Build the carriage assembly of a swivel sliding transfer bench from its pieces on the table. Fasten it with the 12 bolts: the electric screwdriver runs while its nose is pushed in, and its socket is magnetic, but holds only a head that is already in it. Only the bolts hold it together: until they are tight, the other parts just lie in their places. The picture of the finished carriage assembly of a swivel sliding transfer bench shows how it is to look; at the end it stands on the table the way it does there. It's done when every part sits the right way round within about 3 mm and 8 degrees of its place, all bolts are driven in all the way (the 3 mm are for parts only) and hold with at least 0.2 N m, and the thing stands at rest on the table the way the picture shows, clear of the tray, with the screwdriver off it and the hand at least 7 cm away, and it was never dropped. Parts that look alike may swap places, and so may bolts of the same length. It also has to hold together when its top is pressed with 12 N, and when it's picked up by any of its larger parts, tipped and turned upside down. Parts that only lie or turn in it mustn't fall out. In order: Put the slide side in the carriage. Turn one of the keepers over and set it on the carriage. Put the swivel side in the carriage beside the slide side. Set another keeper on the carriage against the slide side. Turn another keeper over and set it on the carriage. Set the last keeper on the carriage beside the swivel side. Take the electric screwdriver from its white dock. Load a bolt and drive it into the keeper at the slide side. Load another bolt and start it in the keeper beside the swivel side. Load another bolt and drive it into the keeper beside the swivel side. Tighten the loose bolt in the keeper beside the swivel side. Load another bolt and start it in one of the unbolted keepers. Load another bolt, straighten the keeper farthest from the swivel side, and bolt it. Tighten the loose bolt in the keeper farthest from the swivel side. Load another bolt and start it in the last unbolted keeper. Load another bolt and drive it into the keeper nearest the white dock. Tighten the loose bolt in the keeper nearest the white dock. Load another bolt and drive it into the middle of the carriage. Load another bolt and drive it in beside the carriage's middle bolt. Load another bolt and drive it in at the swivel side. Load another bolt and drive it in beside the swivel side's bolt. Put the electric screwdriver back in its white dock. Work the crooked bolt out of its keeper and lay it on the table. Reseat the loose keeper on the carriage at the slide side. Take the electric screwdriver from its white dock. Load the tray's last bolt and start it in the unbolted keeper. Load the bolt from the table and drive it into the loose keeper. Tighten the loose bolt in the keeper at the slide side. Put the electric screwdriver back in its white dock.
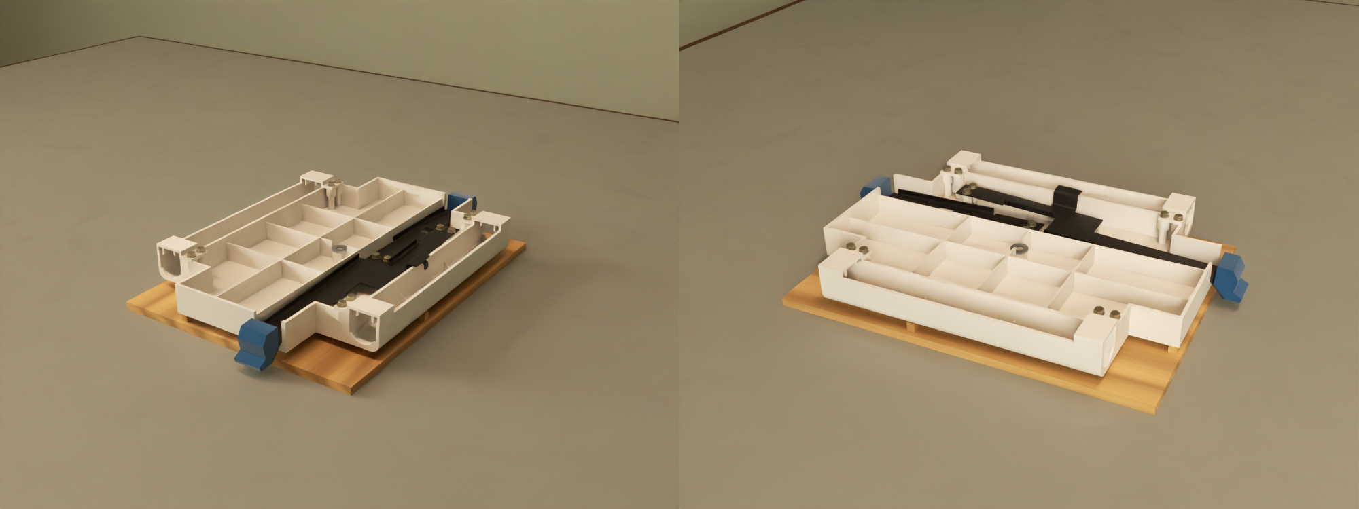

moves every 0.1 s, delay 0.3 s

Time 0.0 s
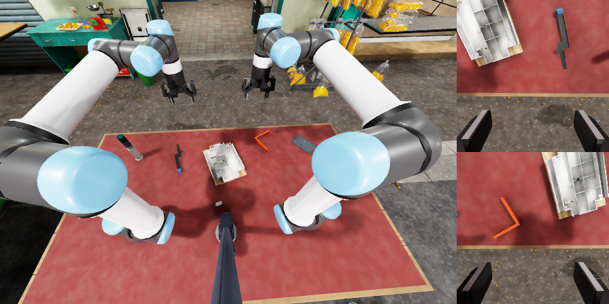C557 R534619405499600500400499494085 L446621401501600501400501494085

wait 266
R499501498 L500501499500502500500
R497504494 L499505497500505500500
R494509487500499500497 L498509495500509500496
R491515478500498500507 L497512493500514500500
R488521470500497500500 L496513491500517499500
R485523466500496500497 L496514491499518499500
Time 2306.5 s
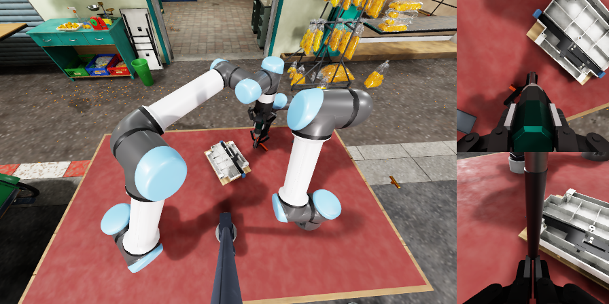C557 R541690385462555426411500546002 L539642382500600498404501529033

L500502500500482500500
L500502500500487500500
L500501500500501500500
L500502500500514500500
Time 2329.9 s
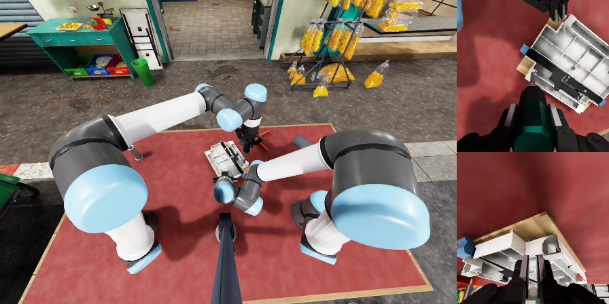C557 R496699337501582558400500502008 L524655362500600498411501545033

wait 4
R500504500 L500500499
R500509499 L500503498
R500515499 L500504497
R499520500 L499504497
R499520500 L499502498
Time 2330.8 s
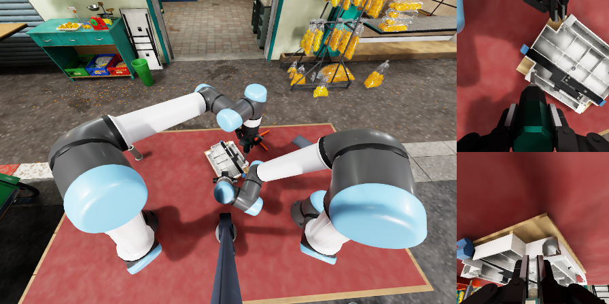C557 R496701337502582558400500502008 L524656361500600498411501545033

R500515500
R500509500
R500506500
R500504500
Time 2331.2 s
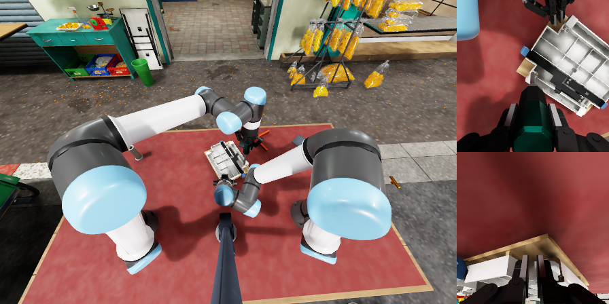C557 R496709337502582558400500503008 L524657360500600498411501545033

hold
hold
hold
hold
hold
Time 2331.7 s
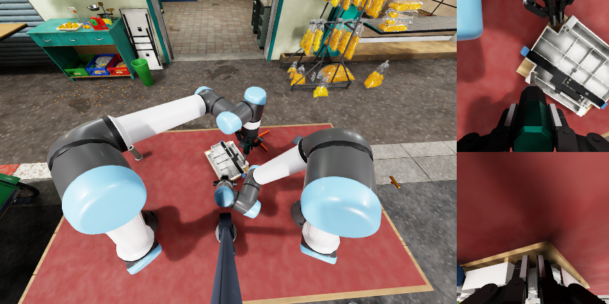C557 R496709337501581558400500503008 L524657360500600498411501545033

hold
hold
hold
hold
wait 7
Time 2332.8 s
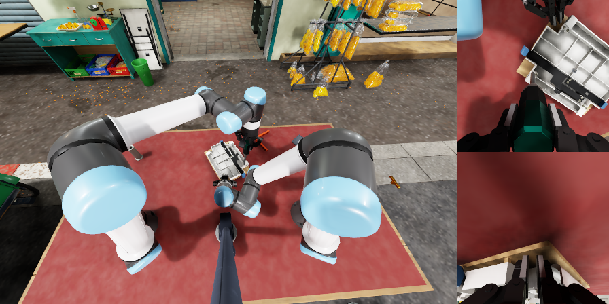C557 R496709337501581558400500503008 L524657360500600498411501545033

hold
L500500500
L500501500
L500502500
L500502500
L500502500
L500501500
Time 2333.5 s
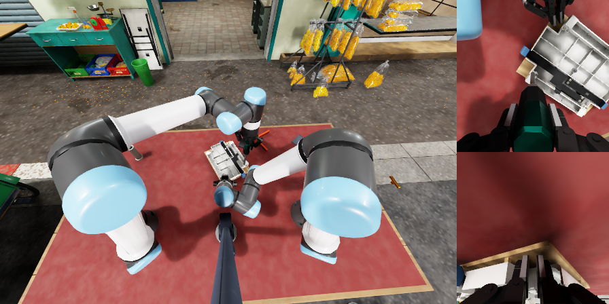C557 R496709337501581558400500503008 L524658360500600498411501545033

L499501500
L499501500
L500502500
L500502500
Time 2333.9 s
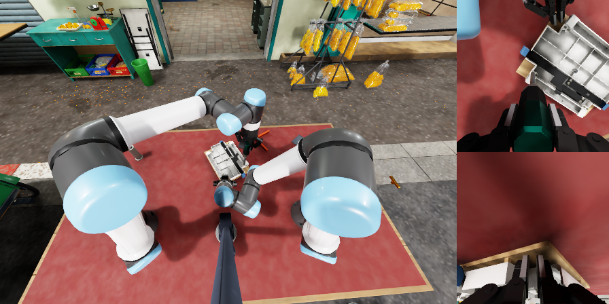C557 R496709337501581558400500503008 L523659360500600498411501545033

L500502499
hold
L500503499
L501502500
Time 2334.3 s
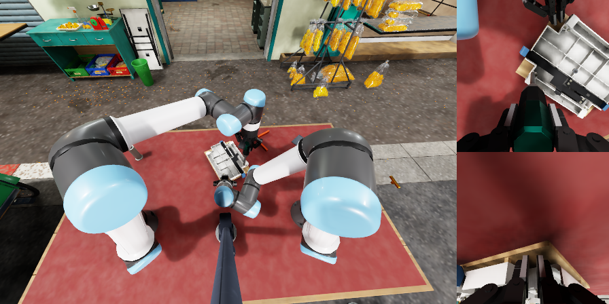C557 R496709337501581558400500503008 L523659360500600498411501545033

hold
L501501501
L499501501
hold
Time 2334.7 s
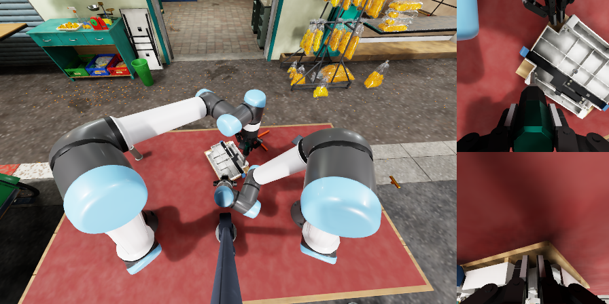C557 R496709337501581558400500503008 L524659360499600498411500545033

hold
L499502499
hold
L500501499
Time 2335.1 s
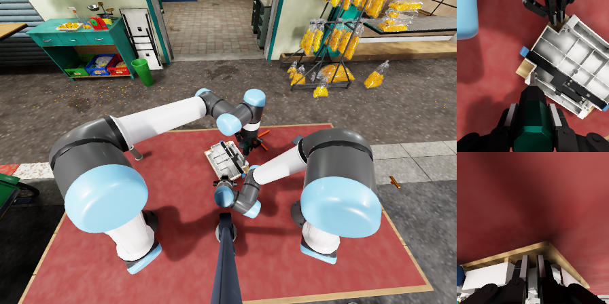C557 R496709337501581558400500503008 L523659361500600498411501545033

L501501499
L502501500
hold
hold
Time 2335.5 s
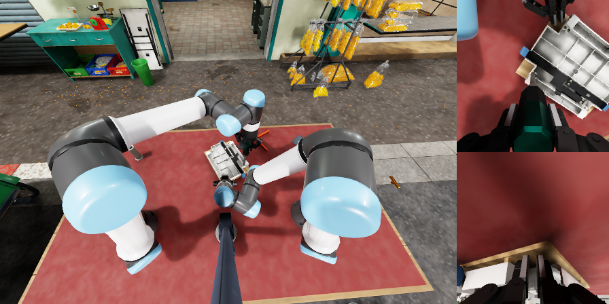C557 R496709337501581558400500503008 L523659360500600498411501545033

hold
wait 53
L499501499
hold
L500501500
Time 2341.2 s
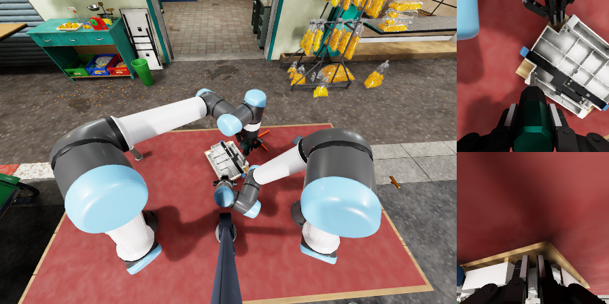C557 R496709337501581558400500503008 L524659360499600498411500545033

hold
hold
hold
hold
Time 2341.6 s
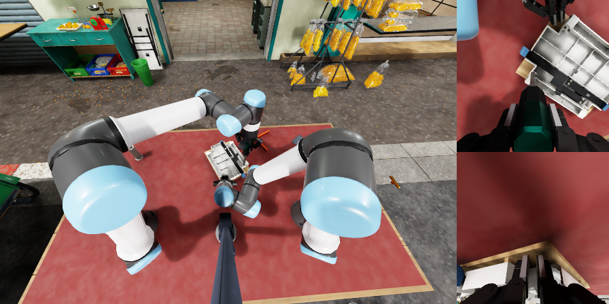C557 R496709337501581558400500503008 L523659360500600498411500545033

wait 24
L500502500
L500504500
L500504500
L500504500
L500504500
hold
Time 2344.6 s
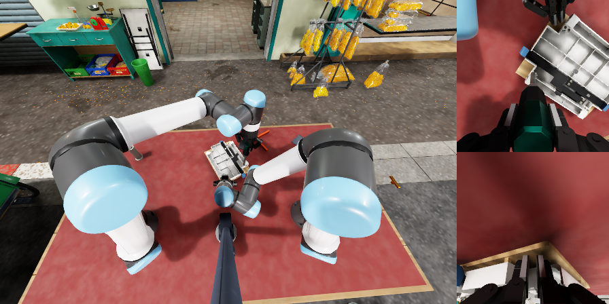C557 R496709337501581558400500503008 L523660360500600498411501545033

L500504500
hold
L500504500
hold
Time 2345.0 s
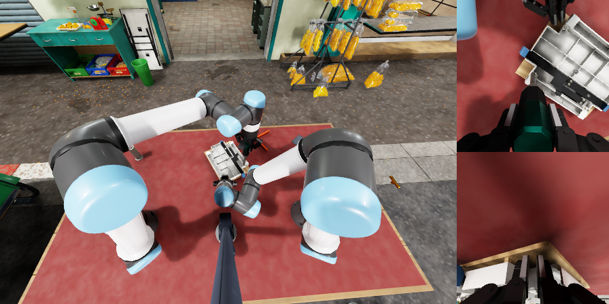C557 R496709337501581558400500503008 L523660360500600498411501545033

L500504500
L500505500
hold
L500504500
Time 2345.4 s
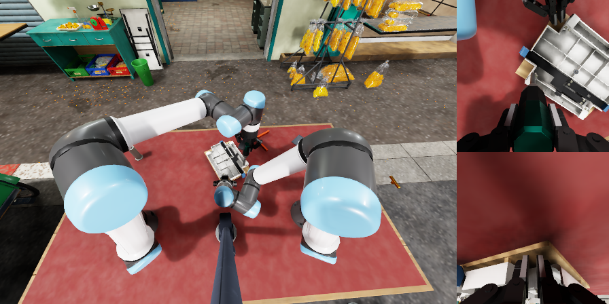C557 R496709337501581558400500503008 L523661360500600498411501545033

hold
hold
L500504500
hold
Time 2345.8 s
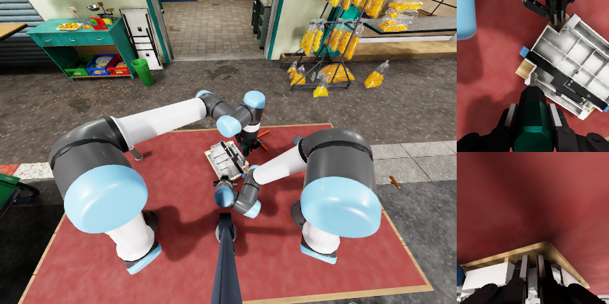C557 R496709337501581558400500503008 L523661360500600498411501545033

L500505500
hold
hold
L500504500
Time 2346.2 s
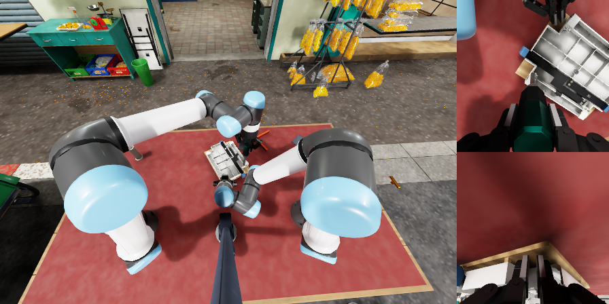C557 R496709337501581558400500503008 L523661360500600498411501545033

hold
hold
L500504500
hold
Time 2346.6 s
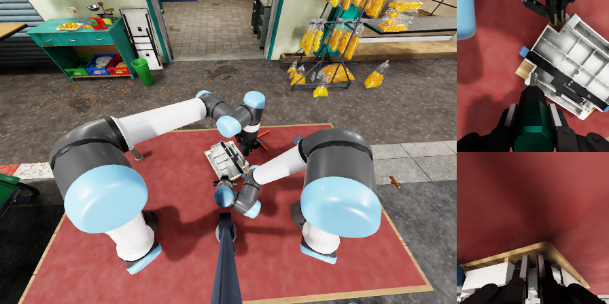C557 R496709337501581558400500503008 L523661360500600498411501545033

L500504500
hold
L500505500
hold
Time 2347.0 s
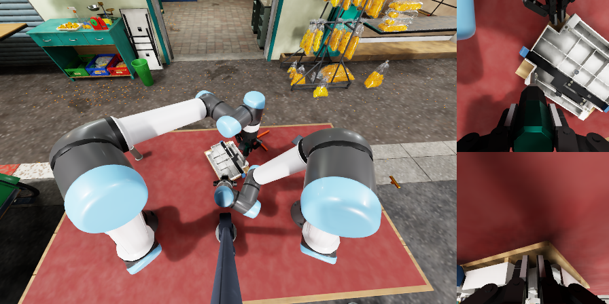C557 R496709337501581558400500503008 L523661360500600498411501545033

L500504500
hold
hold
L500504500
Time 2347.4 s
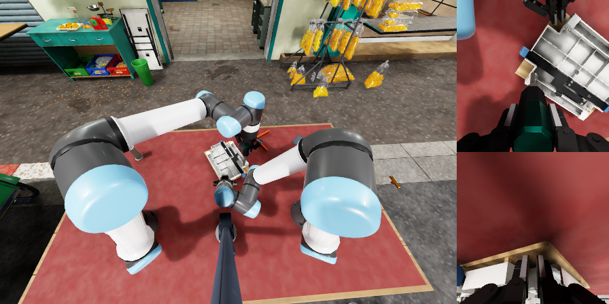C557 R496709337501581558400500503008 L523661360500600498411501545033

hold
hold
hold
hold
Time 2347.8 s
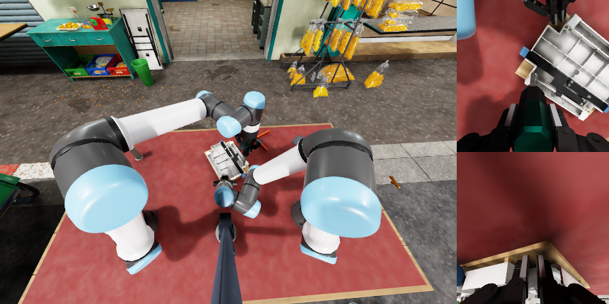C557 R496709337501581558400500503008 L523661360500600498411501545033

hold
hold
hold
hold
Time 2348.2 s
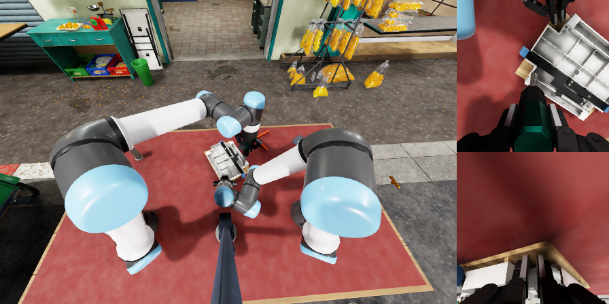C557 R496709337501581558400500503008 L523661360500600498411501545033

hold
hold
hold
hold
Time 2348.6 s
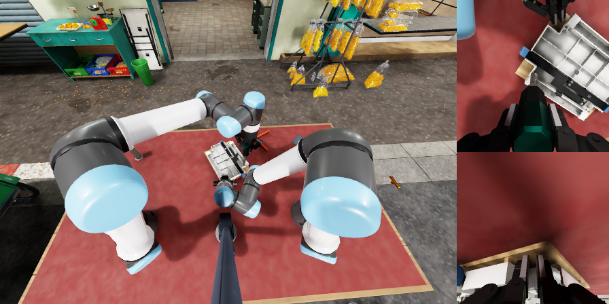C557 R496709337501581558400500503008 L523661360500600498411501545033

hold
hold
hold
hold
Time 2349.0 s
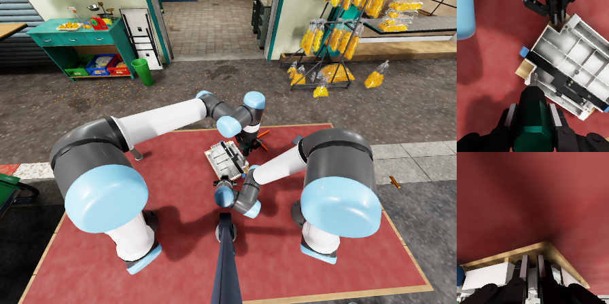C557 R496709337501581558400500503008 L523661360500600498411501545033

hold
hold
hold
hold
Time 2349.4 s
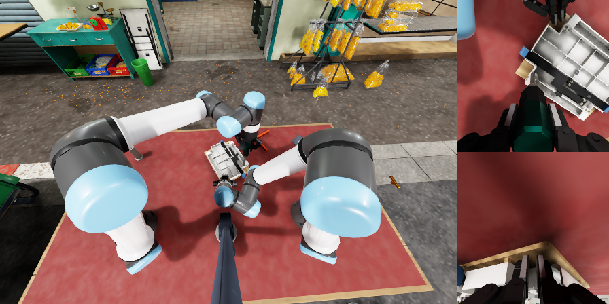C557 R496709337501581558400500503008 L523661360500600498411501545033

hold
hold
hold
hold
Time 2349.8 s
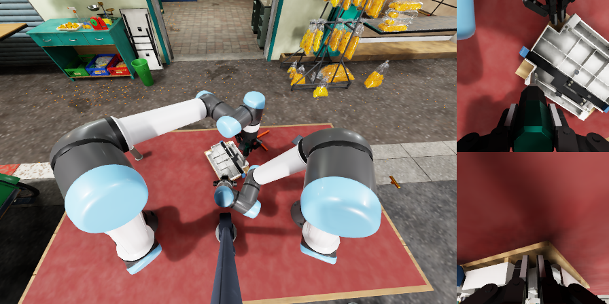C557 R496709337501581558400500503008 L523661360500600498411501545033

hold
hold
hold
hold
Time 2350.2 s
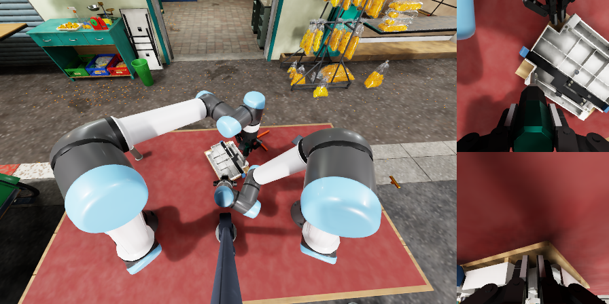C557 R496709337501581558400500503008 L523661360500600498411501545033

hold
hold
hold
hold
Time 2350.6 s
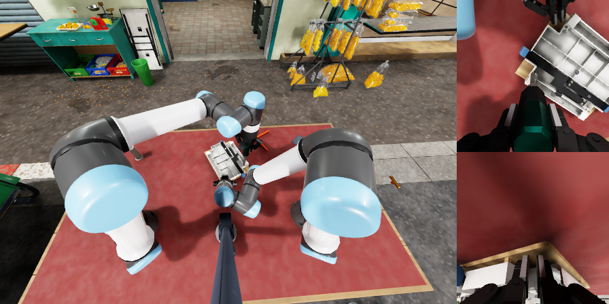C557 R496709337501581558400500503008 L523661360500600498411501545033

hold
hold
hold
hold
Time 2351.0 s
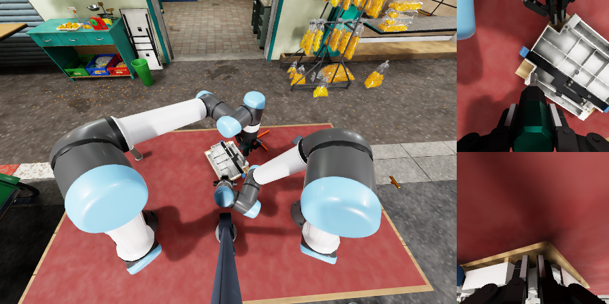C557 R496709337501581558400500503008 L523661360500600498411501545033

hold
hold
hold
hold
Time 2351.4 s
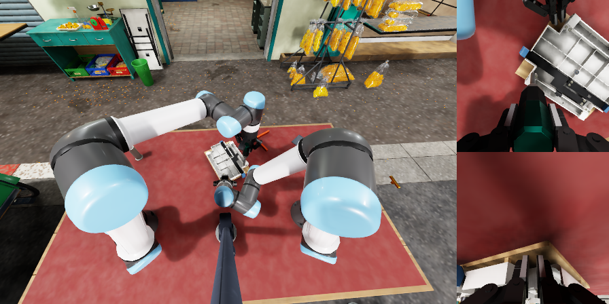C557 R496709337501581558400500503008 L523661360500600498411501545033

hold
hold
hold
hold
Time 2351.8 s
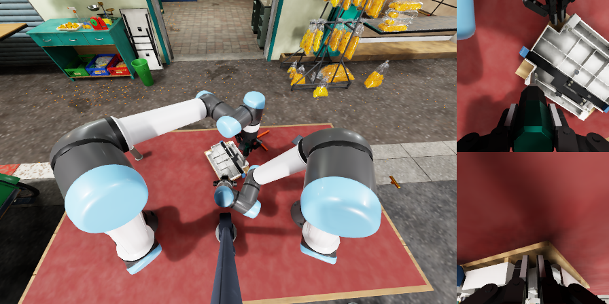C557 R496709337501581558400500503008 L523661360500600498411501545033

L500502500
L500497500
L500493500
L500491501
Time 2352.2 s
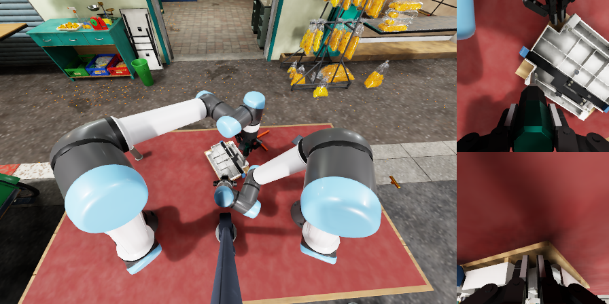C557 R496709337501581558400500503008 L523661360500600498411501545033

L499490503
L496494507
L496499507
hold
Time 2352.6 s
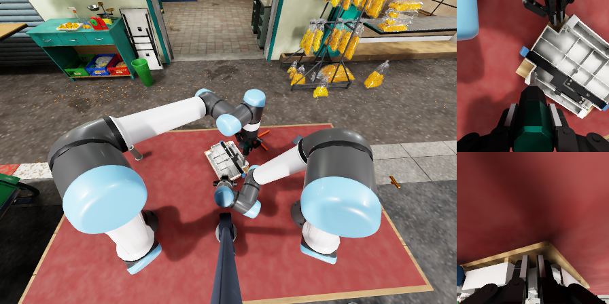C557 R496709337501581558400500503008 L523658361500600498411501545033

L500499500
hold
L500499500
hold
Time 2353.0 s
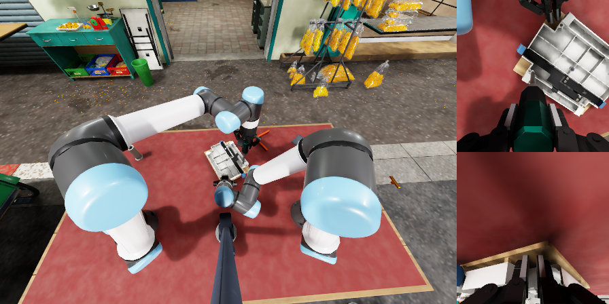C557 R496709337501581558400500503008 L522658363500600498411501545033

hold
hold
hold
hold
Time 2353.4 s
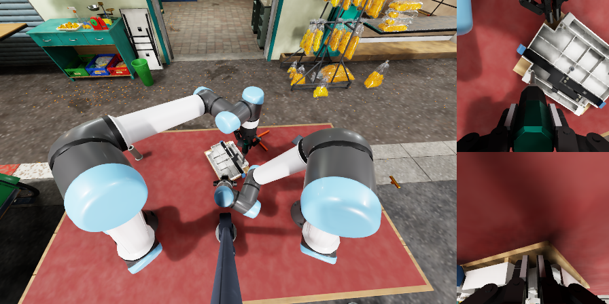C557 R496709337501581558400500503008 L522658363500600498411501545033

hold
hold
hold
hold
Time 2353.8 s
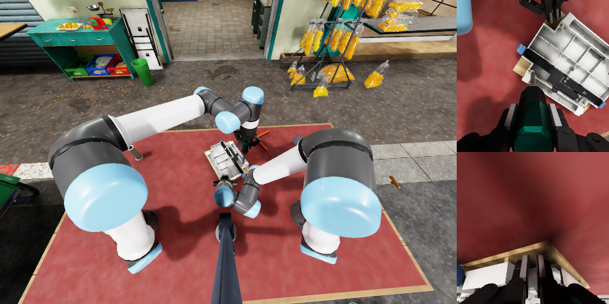C557 R496709337501581558400500503008 L522658363500600498411501545033

hold
hold
hold
hold
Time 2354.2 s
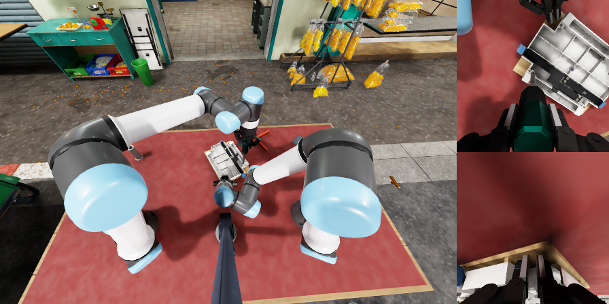C557 R496709337501581558400500503008 L522658363500600498411501545033

hold
hold
hold
hold
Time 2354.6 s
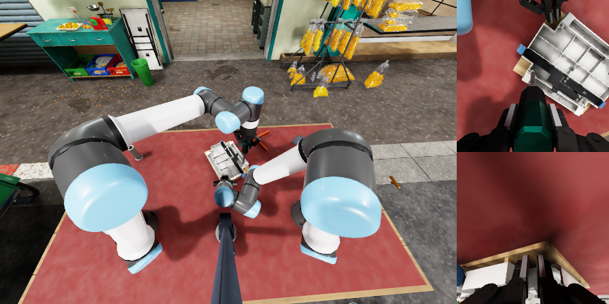C557 R496709337501581558400500503008 L522658363500600498411501545033

hold
hold
hold
hold
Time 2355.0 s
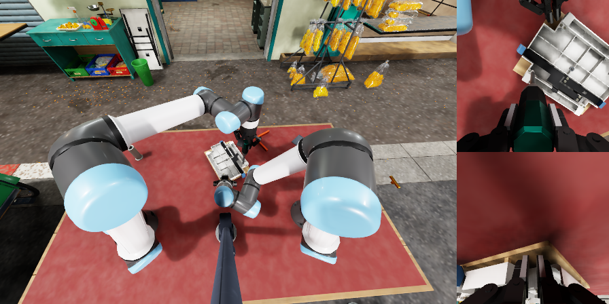C557 R496709337501581558400500503008 L522658363500600498411501545033

hold
hold
hold
hold
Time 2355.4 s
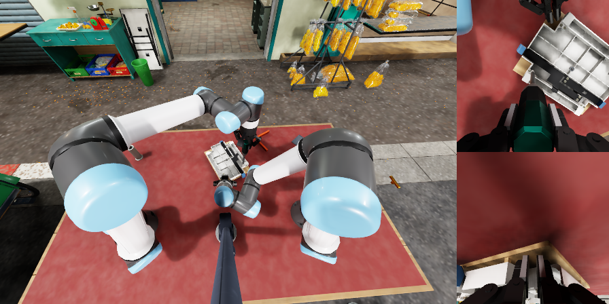C557 R496709337501581558400500503008 L522658363500600498411501545033

hold
hold
hold
hold
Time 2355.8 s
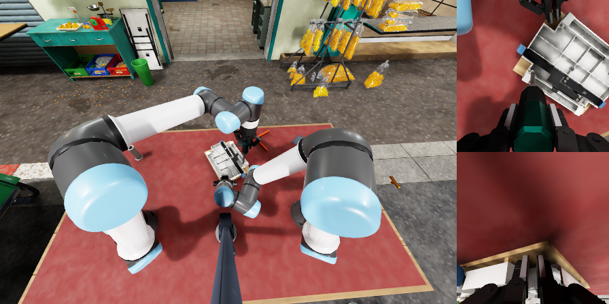C557 R496709337501581558400500503008 L522658363500600498411501545033

L500501500
L500504500
L500506500
L500506500
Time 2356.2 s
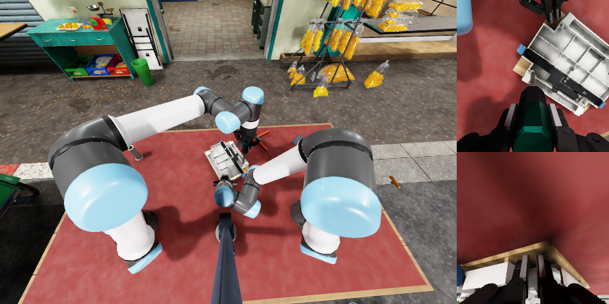C557 R496709337501581558400500503008 L522658363500600498411501545033

L500507500
L500507500
L500504500
L500503500
